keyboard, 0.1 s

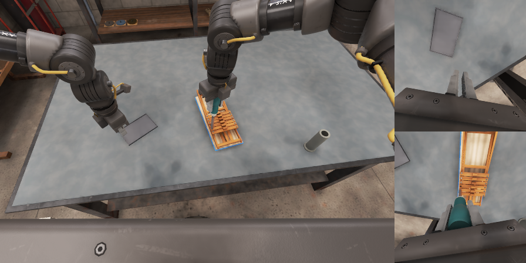R 62 501 420, -1 100 1, 84 0 54, 34. L -263 542 341, 0 100 0, 71 0 -70, 9. Base. Head 0 58. Camera 695, 0 85 53, 100 0 0

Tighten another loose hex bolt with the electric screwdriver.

R> a1 r3 w3 e1 x34
